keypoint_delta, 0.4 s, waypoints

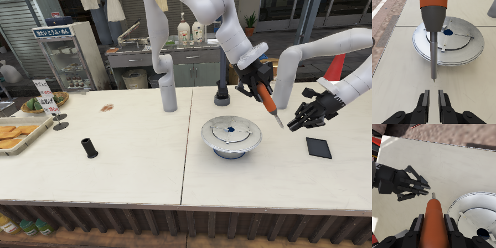R 236 279 550, 54 84 -5, -81 51 -29, 31. L 375 414 541, -68 74 5, 8 0 100, 14. Camera 574, -4 58 82, 100 8 0

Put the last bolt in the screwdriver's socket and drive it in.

R485478500468526508486504496 L527458495558540496559540496
